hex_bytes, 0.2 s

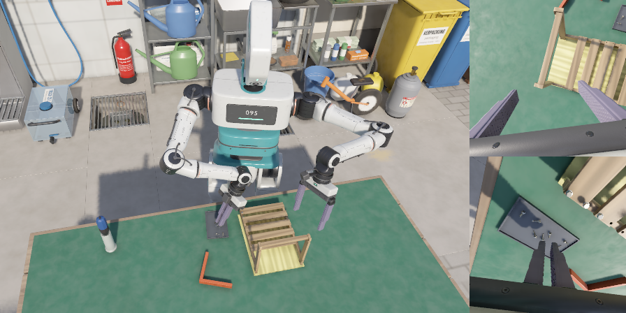R -7 1350 935, -35 89 -29, 62 -1 -78, 11. L 325 1115 803, -13 95 -28, -58 16 80, 116. Base. Camera 1395, 3 71 71, 100 -4 0

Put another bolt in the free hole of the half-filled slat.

81B80481281079D7F7E9C800800800800800800186800800800
